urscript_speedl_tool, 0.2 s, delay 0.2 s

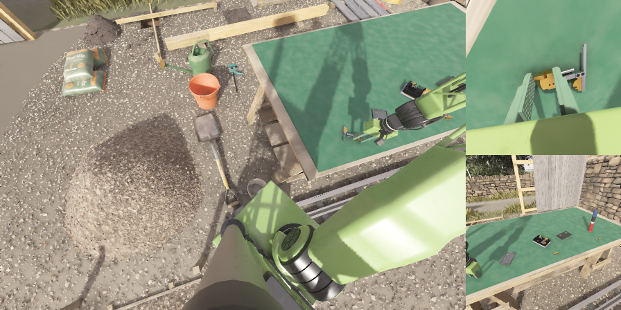R 630 704 360, -12 99 8, -96 -14 26, 31. Base. Camera 713, 0 93 36, 100 0 0

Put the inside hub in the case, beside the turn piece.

speedl(in_tool([-0.002, 0.008, -0.059, 0.00, 0.00, 0.00]), a=5)
rq_move(255)
set_base([0.000, 0.000, 0.00])
